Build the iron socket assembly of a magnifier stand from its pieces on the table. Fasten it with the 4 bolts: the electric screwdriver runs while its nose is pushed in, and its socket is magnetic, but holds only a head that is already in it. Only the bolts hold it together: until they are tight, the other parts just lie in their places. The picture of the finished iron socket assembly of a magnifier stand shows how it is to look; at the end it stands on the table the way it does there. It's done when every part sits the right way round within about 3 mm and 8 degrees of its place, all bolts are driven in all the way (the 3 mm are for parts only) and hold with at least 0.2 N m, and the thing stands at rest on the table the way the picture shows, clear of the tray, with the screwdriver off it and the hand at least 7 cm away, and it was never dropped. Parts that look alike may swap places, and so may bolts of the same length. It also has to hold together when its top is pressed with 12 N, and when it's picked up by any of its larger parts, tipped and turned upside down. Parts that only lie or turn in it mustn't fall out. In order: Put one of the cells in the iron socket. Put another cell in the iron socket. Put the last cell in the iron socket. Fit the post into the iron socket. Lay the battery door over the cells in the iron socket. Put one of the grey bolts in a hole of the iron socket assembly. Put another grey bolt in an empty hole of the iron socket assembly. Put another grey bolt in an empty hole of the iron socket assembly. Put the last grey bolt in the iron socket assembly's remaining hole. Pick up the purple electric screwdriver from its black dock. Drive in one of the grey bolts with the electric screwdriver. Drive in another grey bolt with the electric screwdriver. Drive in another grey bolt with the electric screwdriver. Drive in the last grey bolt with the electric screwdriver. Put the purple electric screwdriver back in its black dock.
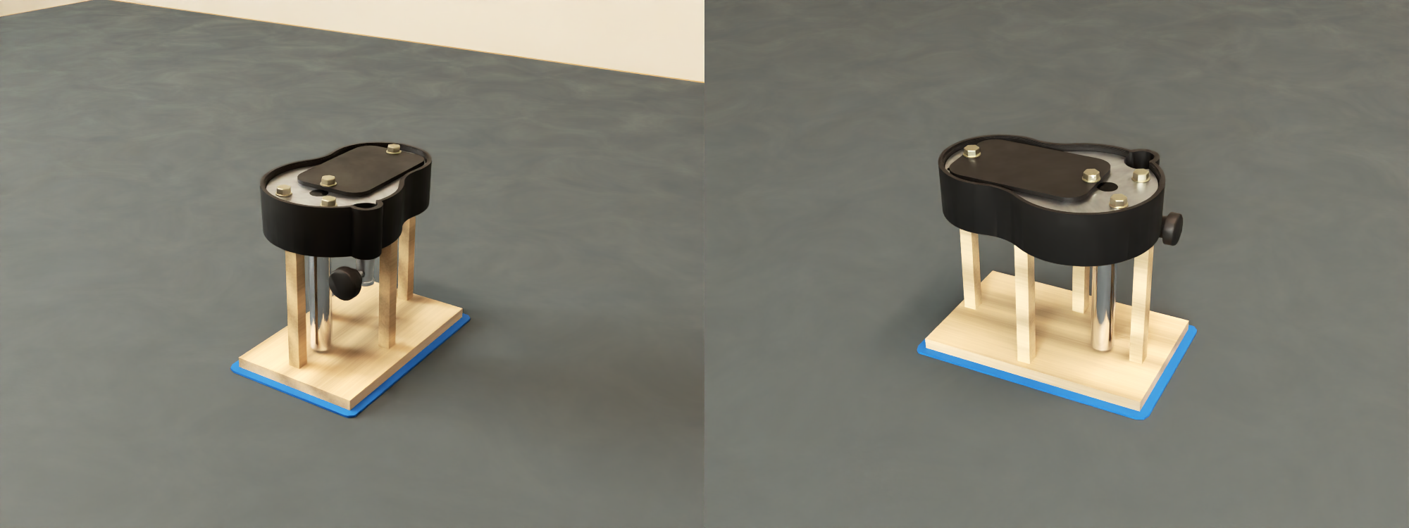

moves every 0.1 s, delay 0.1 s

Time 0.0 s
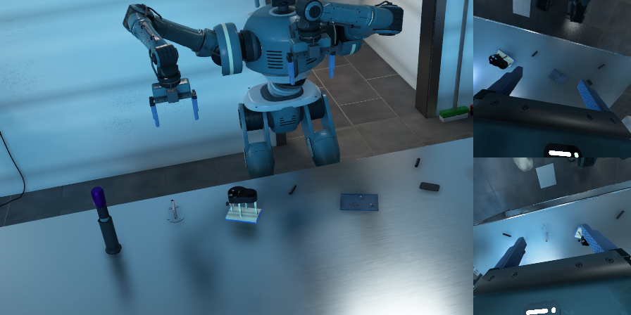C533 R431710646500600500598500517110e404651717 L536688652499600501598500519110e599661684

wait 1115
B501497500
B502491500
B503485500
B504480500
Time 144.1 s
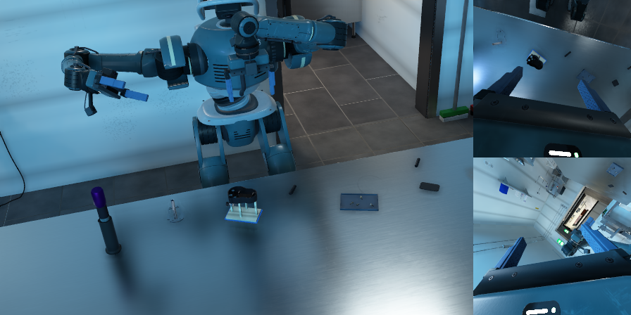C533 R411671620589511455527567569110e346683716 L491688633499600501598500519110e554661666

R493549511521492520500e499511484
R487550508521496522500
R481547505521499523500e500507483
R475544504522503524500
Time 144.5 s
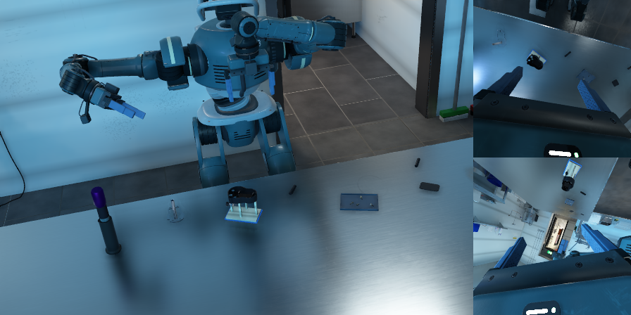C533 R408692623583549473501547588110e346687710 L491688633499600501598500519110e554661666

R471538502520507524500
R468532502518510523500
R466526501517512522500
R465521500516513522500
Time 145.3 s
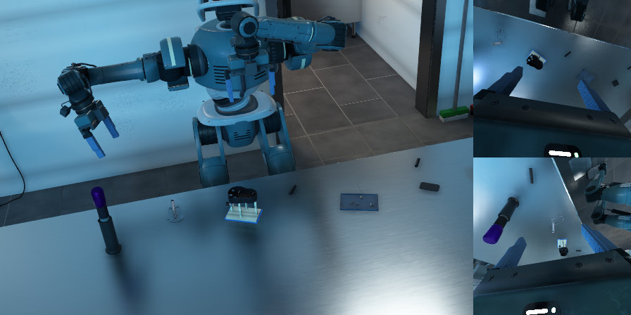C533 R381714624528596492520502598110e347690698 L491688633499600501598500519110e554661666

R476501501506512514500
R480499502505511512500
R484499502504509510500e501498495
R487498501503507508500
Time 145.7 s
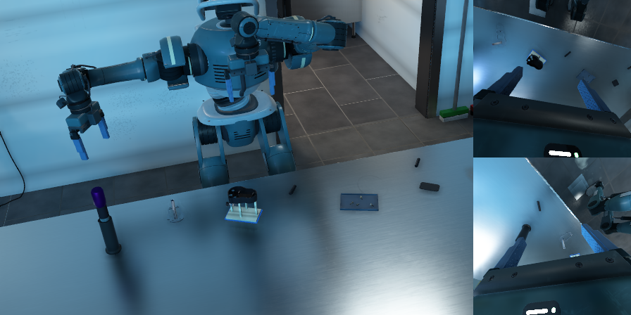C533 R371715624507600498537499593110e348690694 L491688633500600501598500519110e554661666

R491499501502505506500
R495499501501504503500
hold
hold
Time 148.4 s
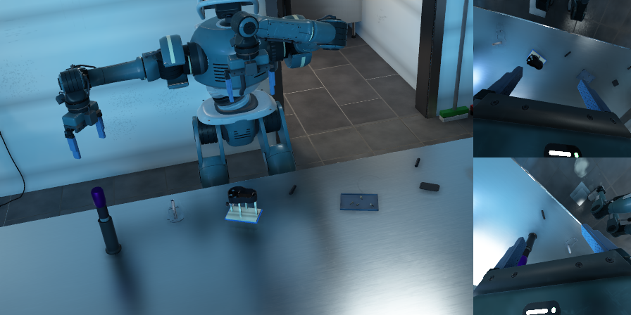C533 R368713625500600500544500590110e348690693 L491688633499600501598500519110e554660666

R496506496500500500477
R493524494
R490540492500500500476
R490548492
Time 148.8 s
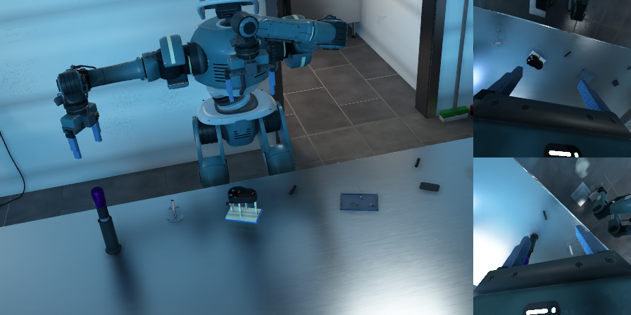C533 R366717623500600500544500590085e348690693 L491688633499600501598500519110e554660666

R491549493500499500476
R491548493
R491547491499500500476
R491547491
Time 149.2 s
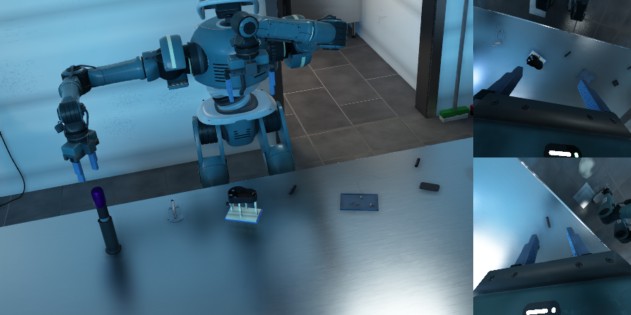C533 R362738620500600501543500590052e348691695 L491688633499600501598500519110e554660666

R491546492500500500486
R493541494
R496535497
R498530499
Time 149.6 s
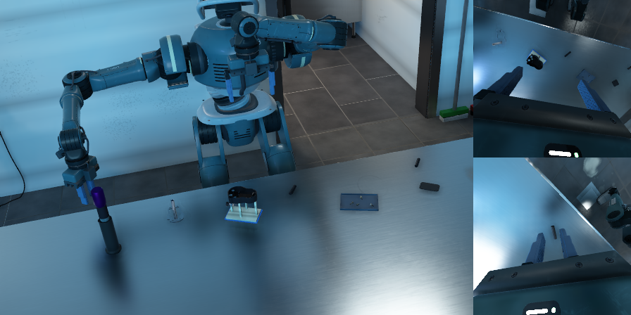C533 R358758616500600501543499590030e349694691 L491688633499600501598500519110e554660666

R499526500
R499519501
R500512501500500501503
R501505500
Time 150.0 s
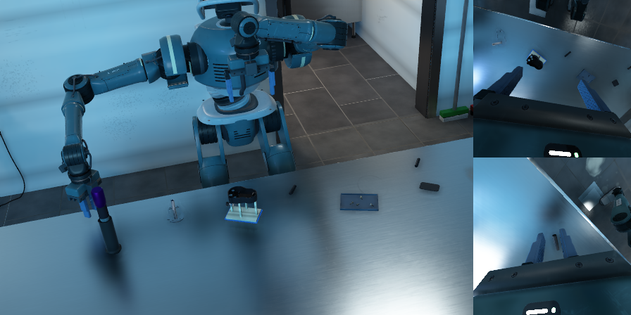C533 R357769616500600501543499590030e349697690 L491688633499600501598500519110e554660666

R500502500500500500495
hold
hold
hold
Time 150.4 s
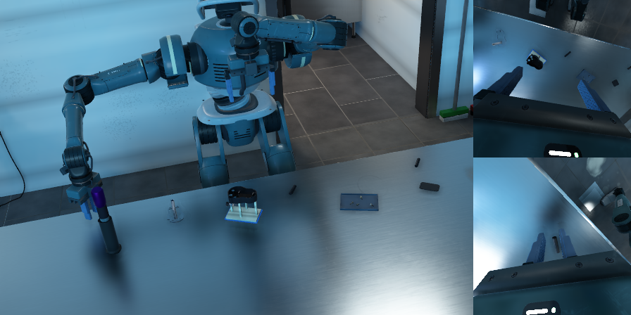C533 R357771616499600501543500590028e349697690 L491688633499600501598500519110e554660666

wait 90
R502500499
R506501498500500502500
R512501494501500504497
R519502491503501505507
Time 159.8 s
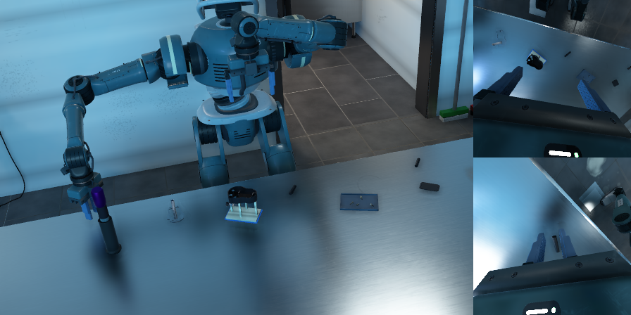C533 R359771616498600500543500590028e350697689 L491688633500600501598500519110e554660666

R525503488504501506506
R527504488504501508500
R521506490503501507500e512509479
R512509494
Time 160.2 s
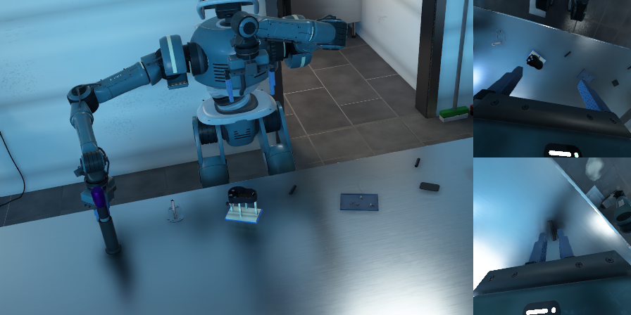C533 R368772611489599506544500590022e354703681 L491688633500600501598500519110e554660666

R503510498
R500509500
R500505500500500500500
R501502500
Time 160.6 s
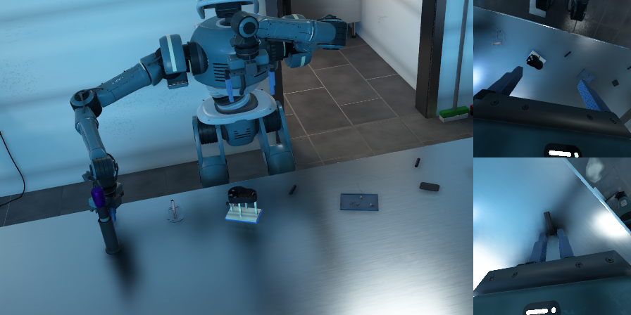C533 R371776610486599507545500589022e356705677 L491688633500600501598500519110e554660666

hold
hold
hold
hold
hold
hold
hold
hold
hold
R500501500
hold
R500502500
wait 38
R500502500500500500478
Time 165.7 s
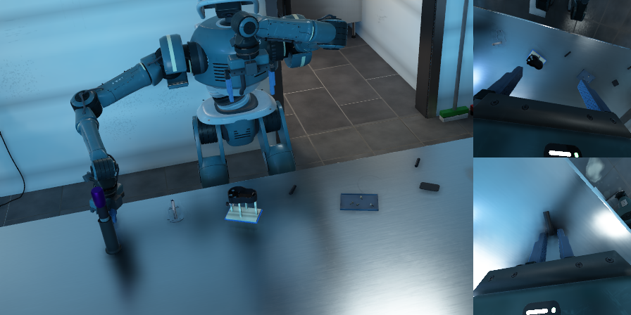C533 R372776610486599507545500589022e356705677 L491688633499600501598500519110e554660666

hold
hold
hold
hold
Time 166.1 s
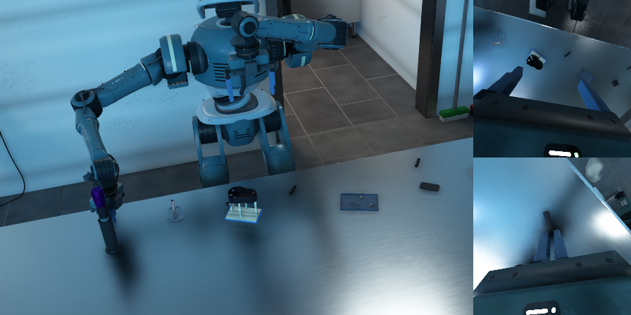C533 R372776610486599507545500589009e356705677 L491688633499600501598500519110e554660666

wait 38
R499499500 L500498500
R499493500 L501494500
R499483500 L508498501e507491507
R499471500 L519509502e521489512
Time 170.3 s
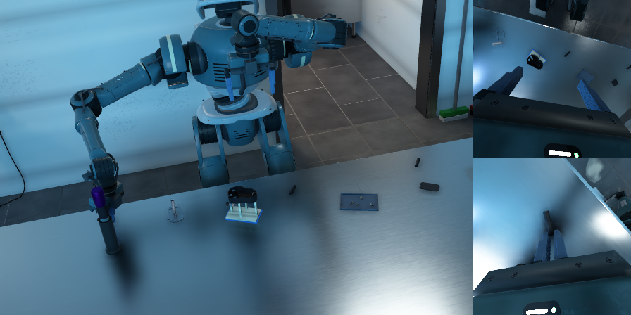C533 R372774610486599507545500589009e356705677 L492687633499600501598500519110e554660666

R503463501501497500500 L531521502e533498513
R509458501501493499500 L538530503
R521466501502482498500 L541535504
R535479501504468497500 L542535504
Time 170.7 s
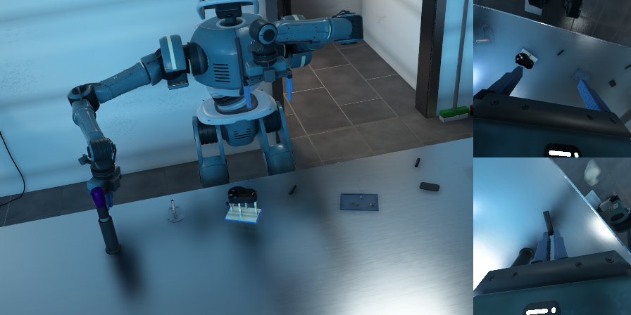C533 R374758610486599506537499593009e355701679 L505697635499600501598501519110e567659671

R546491500505459496500 L541535503
R549495500505456495500 L541535502
R549496500504455495500 L542535503e533519520
R549496499504455496500 L542536503
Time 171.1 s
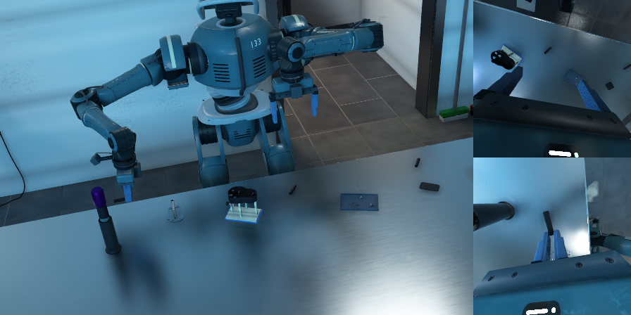C533 R395754611489599505477492597009e358702673 L524712636499600501598501519110e583670677

R549496500504455496500 L542537503
R551497500503454496500 L542538503
R551496500502454495500 L538534503
R549496502503455496500e521501478 L530528503
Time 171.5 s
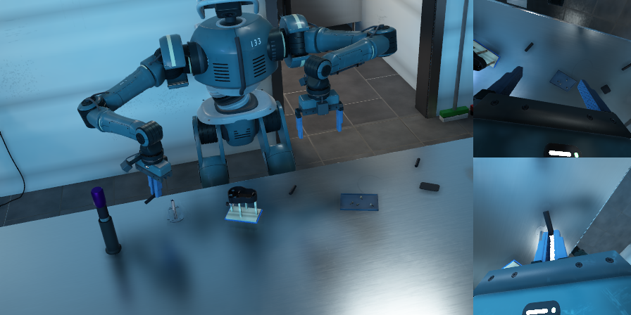C533 R417752612491600503420491559009e365705664 L542728638499600501598501519110e596679687

R548497502502455496500 L522520502
R547497501502455496500 L514512501
R549497501502455497500 L508507500
R549497501501455497500
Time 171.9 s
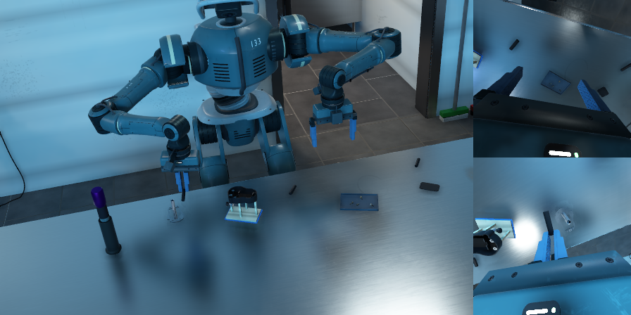C533 R438750614495600502400495494009e376706654 L550736638499600501598501519110e601684694

R548496501500455497500
R547495500500455497500
R546495500500455497500
R545497502500456497500
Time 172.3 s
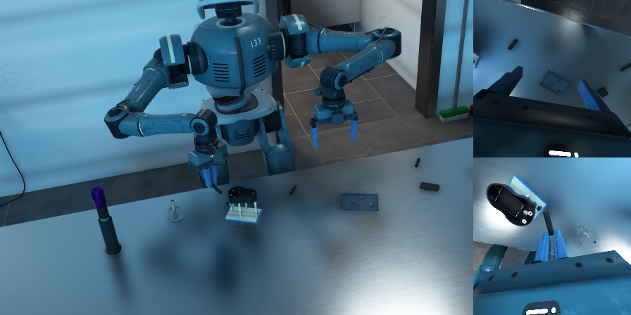C533 R459748615497600500426498433009e390706645 L551737638499600501598500519110e602684694

R539500502500462498500
R529505501500473498500
R517508500500484499500
R507510500499493499500 L500500500
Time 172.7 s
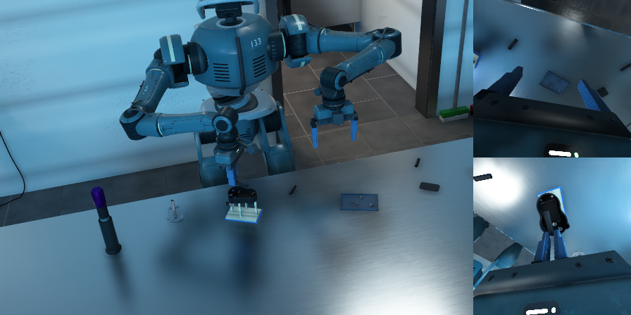C533 R473749616500600500467500406009e403706641 L551737638499600501598500519110e602684694

R501508500
R500505500500500500500
R500501500
hold
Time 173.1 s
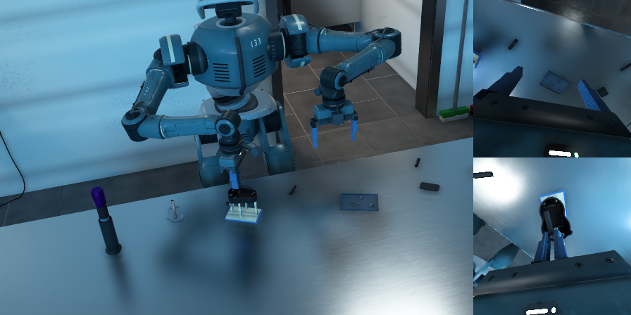C533 R474752616500600500471500404009e404707641 L551737638499600501598500519110e602684694

hold
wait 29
R500501500
R501505500
R501509500
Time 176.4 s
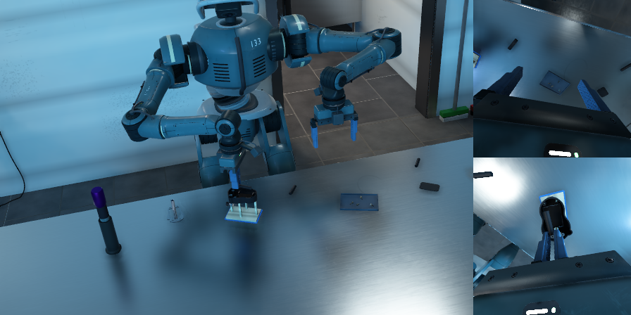C533 R474752616500600500470500404009e404707641 L551737638499600501598500519110e602684694

R501510500500501500500
R501508500
R502506500
R503505500
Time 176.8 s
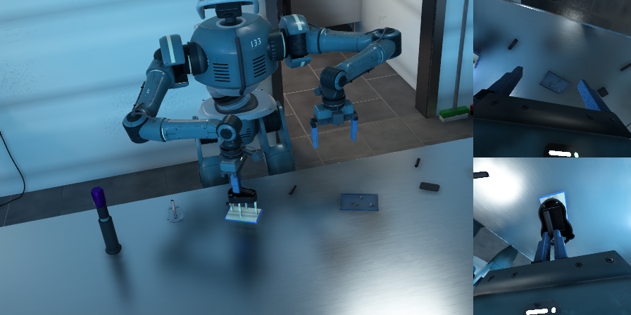C533 R474756616500600500469500405009e404709641 L551737638499600501598500519110e602684694

R502505500
R502505500
hold
hold
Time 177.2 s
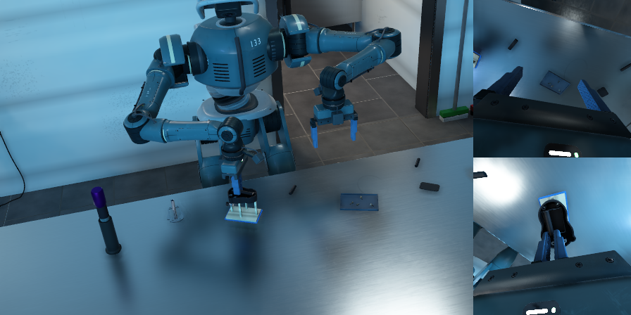C533 R474758616500600500469500405009e405710641 L551736638499600501598500519110e602684694

hold
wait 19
R502502499500500499515
R502502499500500499504
R501501500
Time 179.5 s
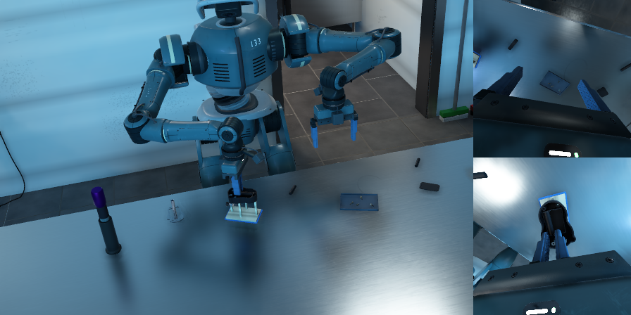C533 R475758615500600499469499405017e405710641 L551737638499600501598500519110e602684694

R501497503
R499491502
R499483501
R500480501
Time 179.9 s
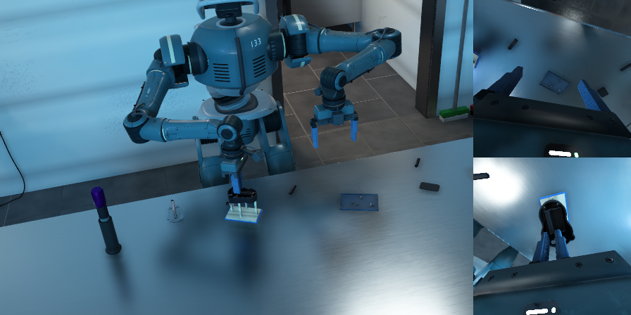C533 R475755616500600500469500405013e405709641 L551737638499600501598500519110e602684694

R500481499
R499484499500500500531
R500487500
R500490500
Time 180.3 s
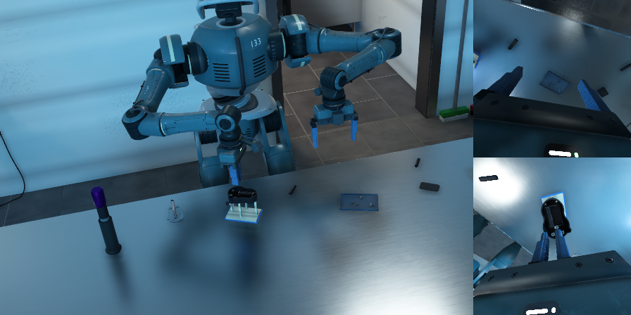C533 R474747616501600499470500405019e405705640 L551737638499600501598500519110e602684694

hold
R500499500
hold
hold
